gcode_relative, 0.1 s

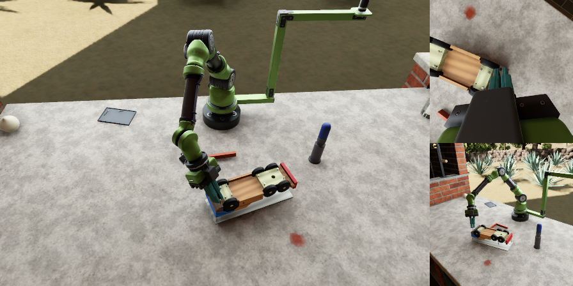R 513 -63 883, 35 39 -85, 76 -65 1, 6. Camera 1060 -115 1685, -70 6 -71, 7 100 1

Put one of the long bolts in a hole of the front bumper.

G91 G1 X0.1 Y0.0 Z-1.7 A0.0 B0.0 C0.0 S0.0
